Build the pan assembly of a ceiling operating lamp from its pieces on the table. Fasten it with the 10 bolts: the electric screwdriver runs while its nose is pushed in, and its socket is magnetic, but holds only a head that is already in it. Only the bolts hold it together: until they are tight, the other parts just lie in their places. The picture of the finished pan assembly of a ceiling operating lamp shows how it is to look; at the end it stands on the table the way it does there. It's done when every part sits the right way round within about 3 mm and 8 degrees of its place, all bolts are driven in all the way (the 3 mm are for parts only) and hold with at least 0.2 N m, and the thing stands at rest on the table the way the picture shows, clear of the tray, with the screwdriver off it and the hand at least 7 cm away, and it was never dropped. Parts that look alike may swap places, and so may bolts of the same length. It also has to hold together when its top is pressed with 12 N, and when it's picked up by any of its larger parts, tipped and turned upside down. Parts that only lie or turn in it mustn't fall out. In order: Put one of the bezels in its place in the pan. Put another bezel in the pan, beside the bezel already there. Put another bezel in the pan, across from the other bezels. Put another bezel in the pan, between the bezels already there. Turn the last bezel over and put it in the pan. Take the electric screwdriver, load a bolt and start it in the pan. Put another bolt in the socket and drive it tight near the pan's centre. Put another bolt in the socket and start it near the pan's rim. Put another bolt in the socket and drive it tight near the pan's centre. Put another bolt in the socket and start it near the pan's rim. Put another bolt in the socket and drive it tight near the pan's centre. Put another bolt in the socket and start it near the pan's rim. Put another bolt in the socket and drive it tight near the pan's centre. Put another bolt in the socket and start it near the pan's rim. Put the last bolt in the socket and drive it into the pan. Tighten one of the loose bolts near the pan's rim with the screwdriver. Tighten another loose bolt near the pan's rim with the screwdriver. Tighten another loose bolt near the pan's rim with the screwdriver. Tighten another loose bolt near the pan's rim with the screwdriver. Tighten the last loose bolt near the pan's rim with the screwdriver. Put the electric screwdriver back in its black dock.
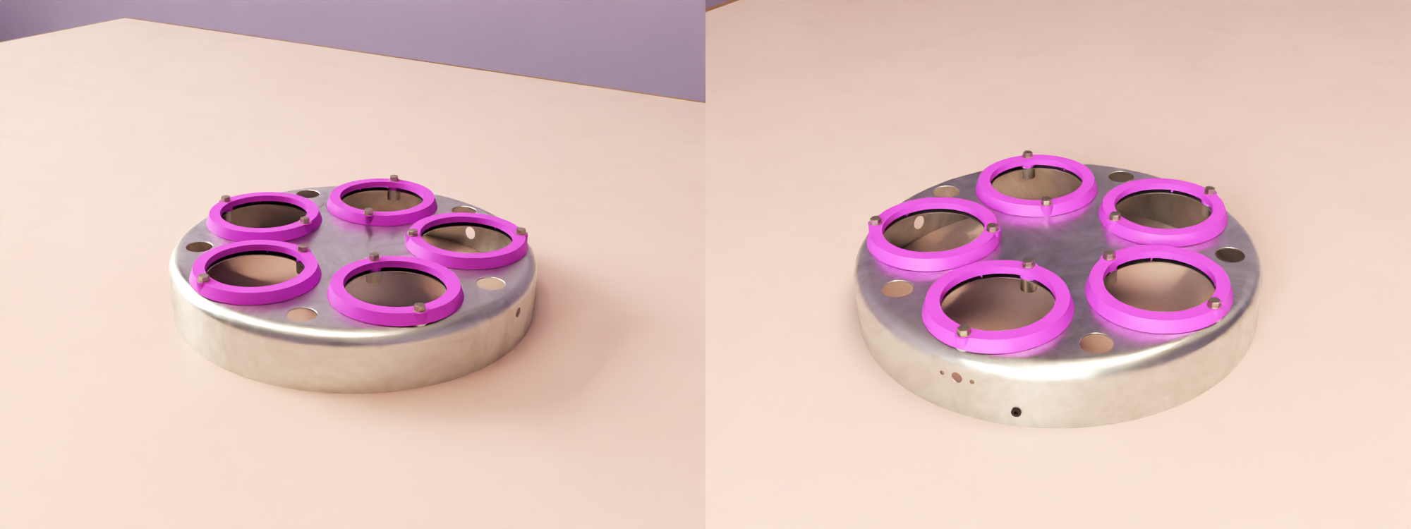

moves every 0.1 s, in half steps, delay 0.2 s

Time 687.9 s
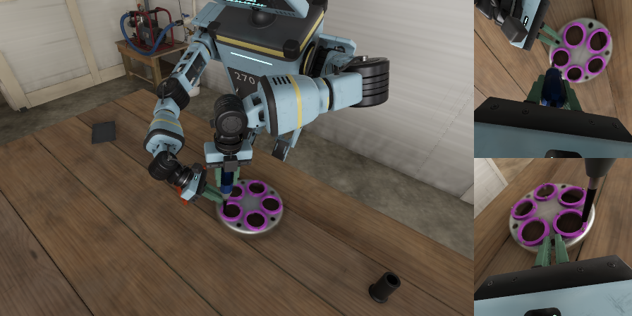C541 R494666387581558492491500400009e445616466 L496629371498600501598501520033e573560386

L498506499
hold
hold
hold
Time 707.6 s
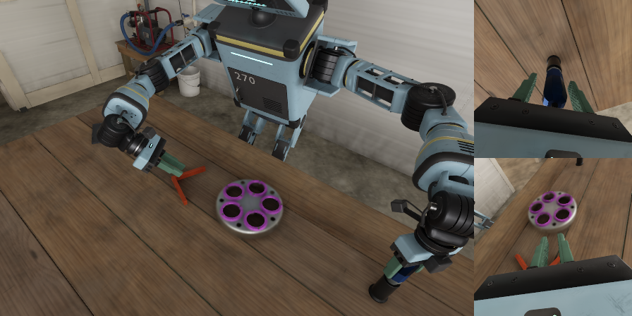C541 R463638390580559492491500400019e428601471 L600643319500600500598500520062e621577392

L502482501
L500464500
L498450499
L498434499
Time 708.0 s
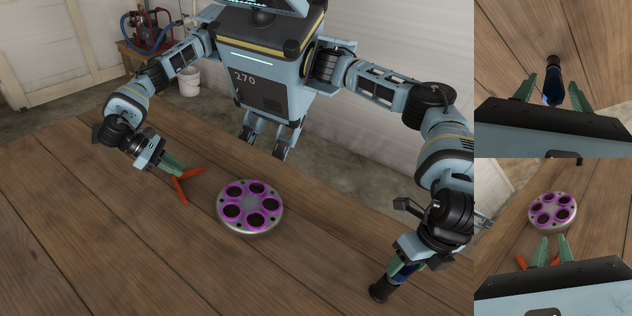C541 R464638390580559492491500400019e428601471 L600640319500600500598500520062e621577393

L500424500
L500426500
L500438500
L500456500
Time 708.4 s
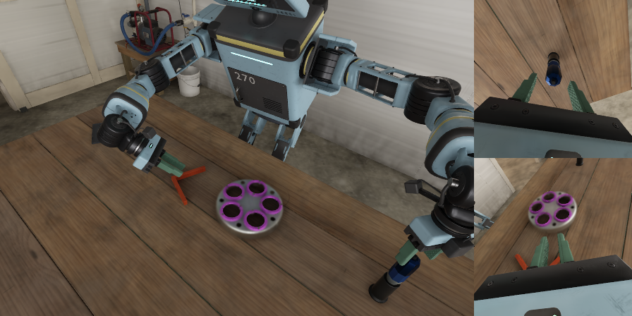C541 R464638390580559492491500400019e428601471 L600625319500600500598500520062e621573393

L501472498
L500486500
hold
L500500500
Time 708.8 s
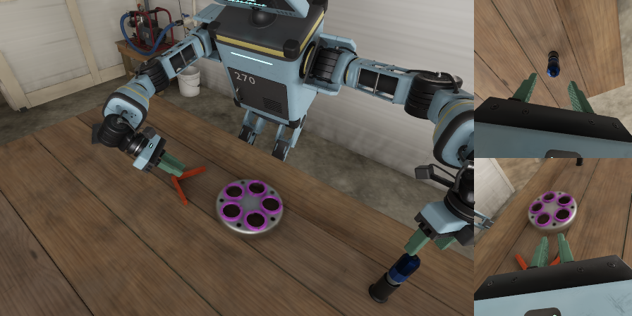C541 R464638390580559492491500400019e428601471 L600617319500600500598500520062e620570393

hold
hold
hold
hold
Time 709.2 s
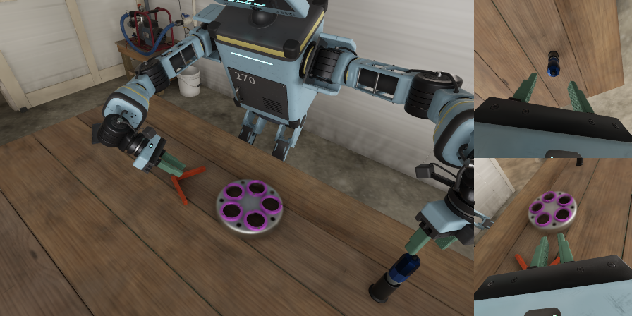C541 R464638390580559492491500400019e428601471 L600617319500600500598500520062e620569393

hold
hold
hold
hold
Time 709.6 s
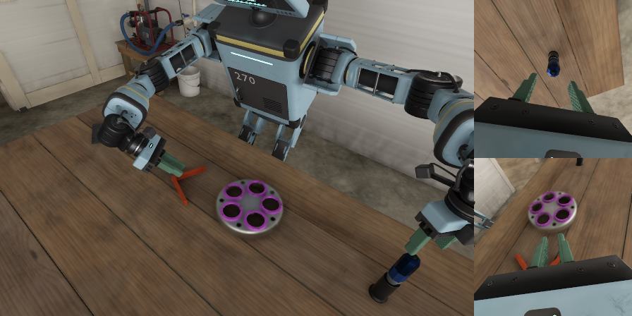C541 R464638390580559492491500400019e428601471 L600617319500600500598500520062e620569393

done
